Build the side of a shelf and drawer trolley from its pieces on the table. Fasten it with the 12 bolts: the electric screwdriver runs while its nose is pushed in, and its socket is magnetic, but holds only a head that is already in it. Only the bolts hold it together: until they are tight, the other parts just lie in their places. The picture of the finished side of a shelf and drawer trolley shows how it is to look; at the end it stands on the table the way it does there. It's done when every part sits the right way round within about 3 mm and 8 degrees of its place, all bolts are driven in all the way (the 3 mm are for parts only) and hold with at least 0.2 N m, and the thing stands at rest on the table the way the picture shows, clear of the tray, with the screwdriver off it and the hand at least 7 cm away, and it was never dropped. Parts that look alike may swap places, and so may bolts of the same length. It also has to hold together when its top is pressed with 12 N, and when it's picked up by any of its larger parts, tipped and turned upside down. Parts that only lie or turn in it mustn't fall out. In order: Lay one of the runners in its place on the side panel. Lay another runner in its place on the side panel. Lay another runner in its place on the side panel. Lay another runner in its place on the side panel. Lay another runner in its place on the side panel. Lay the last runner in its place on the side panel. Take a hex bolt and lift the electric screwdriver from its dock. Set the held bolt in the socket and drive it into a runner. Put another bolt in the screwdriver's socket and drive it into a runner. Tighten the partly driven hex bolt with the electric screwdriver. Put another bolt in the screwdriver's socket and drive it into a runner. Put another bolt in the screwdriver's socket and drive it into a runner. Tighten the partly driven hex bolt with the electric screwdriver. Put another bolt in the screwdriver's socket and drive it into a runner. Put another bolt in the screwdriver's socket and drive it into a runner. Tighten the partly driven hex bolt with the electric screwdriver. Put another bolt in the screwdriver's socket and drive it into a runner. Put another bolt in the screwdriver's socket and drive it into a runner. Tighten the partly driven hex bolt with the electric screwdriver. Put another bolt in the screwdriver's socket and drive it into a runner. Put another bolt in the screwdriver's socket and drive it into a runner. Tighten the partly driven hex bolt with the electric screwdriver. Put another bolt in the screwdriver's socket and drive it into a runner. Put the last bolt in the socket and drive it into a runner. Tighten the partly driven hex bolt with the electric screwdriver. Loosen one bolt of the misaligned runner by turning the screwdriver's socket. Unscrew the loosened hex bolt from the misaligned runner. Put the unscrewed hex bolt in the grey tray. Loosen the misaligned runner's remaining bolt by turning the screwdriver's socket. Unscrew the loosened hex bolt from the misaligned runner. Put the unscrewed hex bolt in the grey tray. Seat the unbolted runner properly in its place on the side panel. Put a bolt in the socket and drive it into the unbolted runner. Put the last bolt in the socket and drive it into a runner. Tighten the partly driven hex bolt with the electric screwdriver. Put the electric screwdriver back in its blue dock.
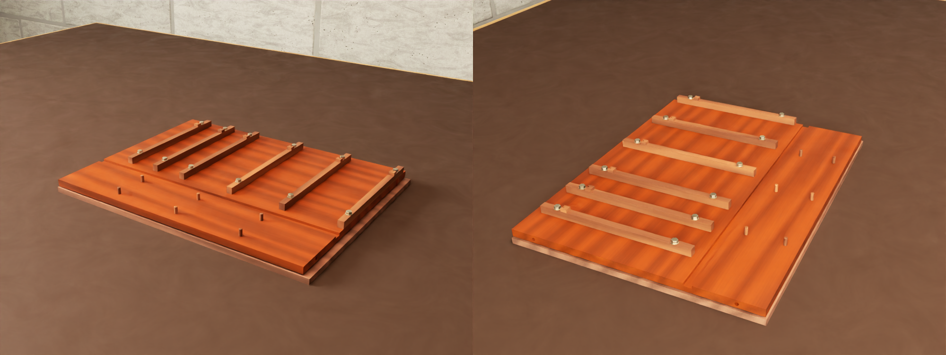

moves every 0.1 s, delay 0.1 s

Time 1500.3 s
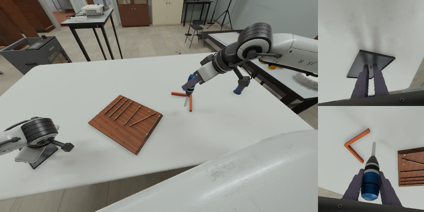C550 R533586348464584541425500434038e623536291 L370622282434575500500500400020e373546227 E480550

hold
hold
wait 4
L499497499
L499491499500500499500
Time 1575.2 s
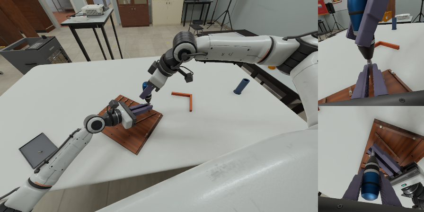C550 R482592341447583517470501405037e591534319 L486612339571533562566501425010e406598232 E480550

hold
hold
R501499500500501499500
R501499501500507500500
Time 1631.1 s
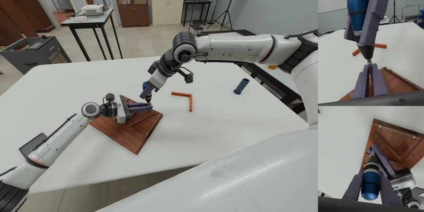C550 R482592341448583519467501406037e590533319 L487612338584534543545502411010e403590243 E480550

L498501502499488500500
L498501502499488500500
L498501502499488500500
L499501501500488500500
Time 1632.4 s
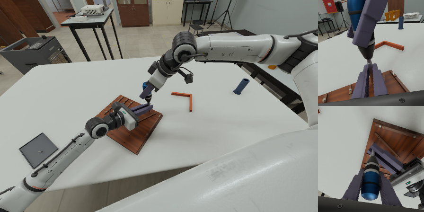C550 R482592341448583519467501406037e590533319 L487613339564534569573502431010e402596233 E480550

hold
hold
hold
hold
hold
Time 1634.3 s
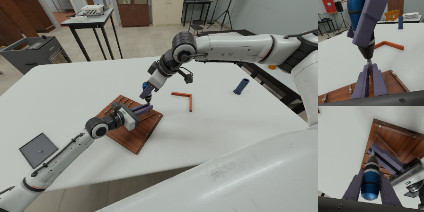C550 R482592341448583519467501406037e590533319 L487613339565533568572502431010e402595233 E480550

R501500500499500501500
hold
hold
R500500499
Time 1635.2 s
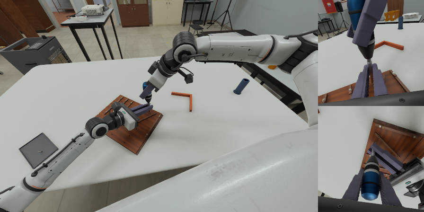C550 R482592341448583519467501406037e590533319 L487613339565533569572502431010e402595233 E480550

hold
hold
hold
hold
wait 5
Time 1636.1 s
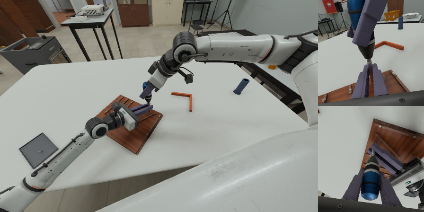C550 R482592341448583519467501406037e590533318 L487613339565533569572502431010e402595233 E480550

hold
hold
hold
R500500500499502500500
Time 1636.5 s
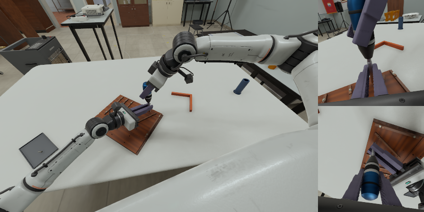C550 R482592341448583519467501406037e590533319 L487613339565533569572502431010e402595233 E480550

R500500500499509500500
R501500501499515500500
R501500501500518500500
R502500502499519500500
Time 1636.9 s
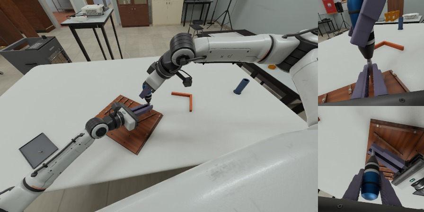C550 R483592341452583527452501412037e589533319 L487613339565533569572501431010e402595232 E480550

R502500502499519501500
R502500502499519501500e486494505
R501500501499519500500 Le501501500
R501500501499519500500
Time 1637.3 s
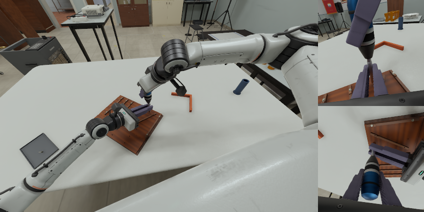C550 R483593342461583540429501430037e583532321 L487614339565533569572501431010e402596232 E480550

R502500501500519501500e481495505
R502500501500519501500 L500500501e501500501
R502500501499519501500
R502500501499519500500
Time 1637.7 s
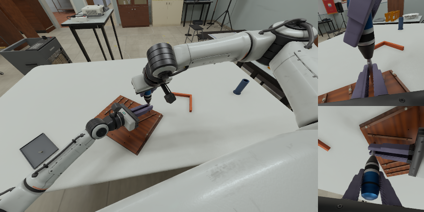C550 R484592342474583550412501453037e574529323 L486613339565533569573501431010e402595232 E480550

R502500501500518501500
R502500501500519501500
R502500501500519501500
R502500501500517501500
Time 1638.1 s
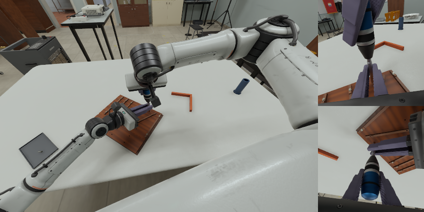C550 R485592342489583555402501480037e565529325 L486613339565533569573501431010e402596232 E480550

R501500500500510501500
hold
hold
hold
L500500501500500500515
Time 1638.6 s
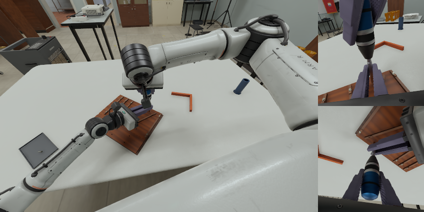C550 R486592342496583556400501491037e560529325 L487613339565533568572501431010e402596232 E480550

L500500501500500500510
hold
hold
hold
hold
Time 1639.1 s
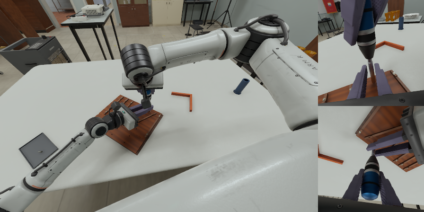C550 R486592342496583556400501491037e560529325 L486613339565533569572501431020e402595233 E480550

L501500499
L502500498500506500500
L502501498500513501500
L499501500500515501500
L499500499500516500500
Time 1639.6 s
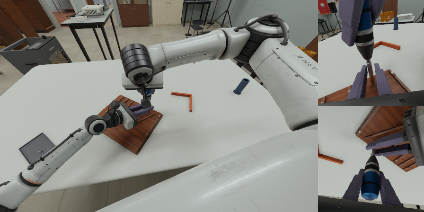C550 R486592342496583556400501491037e560529325 L487613338571534562566501424020e399590236 E480550

L501499498500517500500
L502499499500517500500
L502500499500517500500
L501500498500517500500
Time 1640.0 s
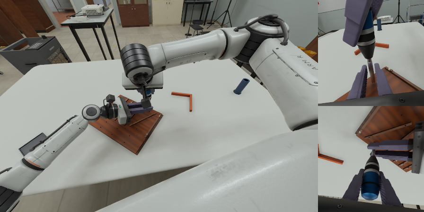C550 R486592342496583556400501491037e559529325 L487613338584534542545501411020e401588243 E480550

L500500498500517500500
L501499499500516500500
L501500498500516500500
L501500498500516500500
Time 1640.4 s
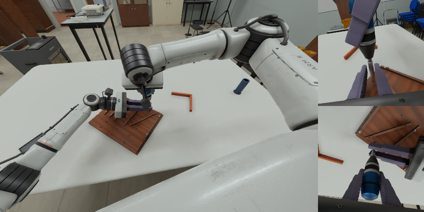C550 R486592342496583556400501491037e559529325 L487613338592533519520501402020e409585253 E480550

L500500498500511501500
L500500499
hold
L500501500500500500480
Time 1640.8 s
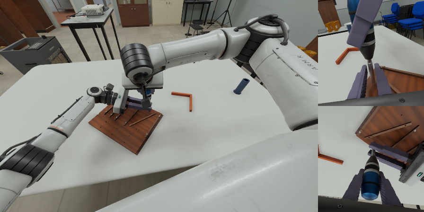C550 R486592342496583555400501491037e559529325 L487613338594533504504501400020e416580262 E480550

hold
hold
hold
hold
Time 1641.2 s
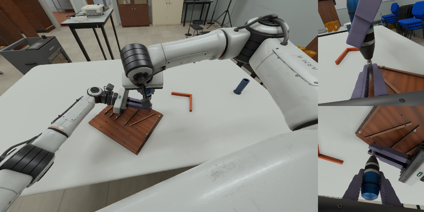C550 R486592342496583555400501491037e560529325 L487613338594533504504501400010e416580262 E480550

hold
R499500500
hold
hold
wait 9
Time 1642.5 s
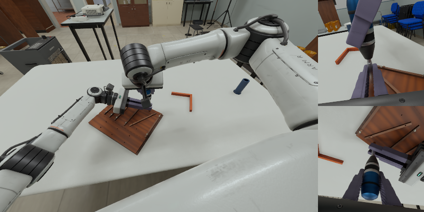C550 R486592342496583555400501492037e559529325 L487613338594533504504501400010e416580262 E480550

hold
hold
hold
hold
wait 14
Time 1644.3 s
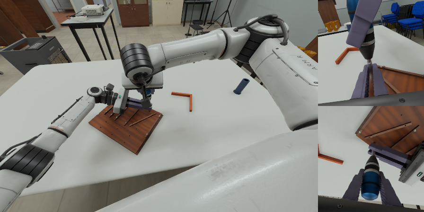C550 R486592342496583555400501492037e559529325 L487613338594534504504501400010e416580262 E480550

hold
hold
hold
hold
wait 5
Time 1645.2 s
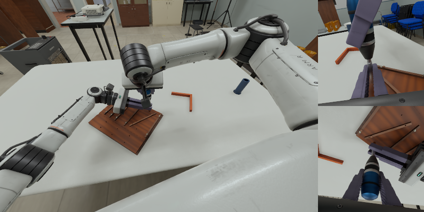C550 R486592342496583555400501491037e559529325 L487613338594534504504501400010e416580262 E480550

hold
hold
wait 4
R499500500500495501500 L500500501500496500500
R498500500500487501500 L500500502500490500500
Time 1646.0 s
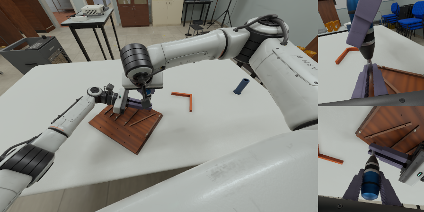C550 R486592342496583555400501491037e559529325 L487613338594534504504501400010e416580262 E480550

R497500499500482501500 L499500502500487500500e479511479
R497500499500481501500 L499500502500488499500
R497500498500482500500 L499500501500488499500
R497500498500482500500 L499499501500487499500
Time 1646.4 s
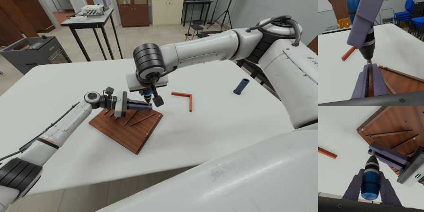C550 R485592342483583553405501468037e568529324 L487613338592534520521502402010e408584253 E480550

R497500498499481501500 L498499501500487499500
R497500498499481501500 L498499501500488499500
R498500498499482501500 L498500501499488500500
R498500497499482500500e519500494 L498500501500488499500
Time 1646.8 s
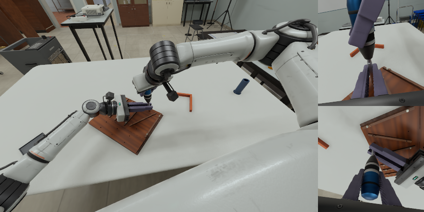C550 R484592342468583546419501442037e577530323 L487613338586534538540502408010e402587245 E480550

R498500497500482500500 L498500502500488499500
R498500497499482500500 L498500502500488500500
R498500497499482501500 L498500502500487500500
R499500496499482501500 L498500501500487499500e492493494
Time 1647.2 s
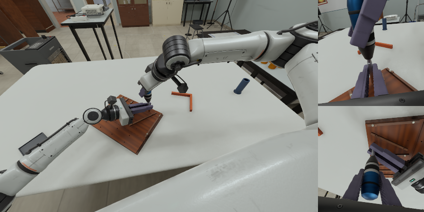C550 R483591342457583535438501422037e585531320 L487612339577534554557501418011e398587240 E480550

R498500496499482500500 L498500500501488499500e501506490
R498500496499482500500 L499500500500489499500
R499500497499487500500 L499500500500492499500e514523485
L499500500
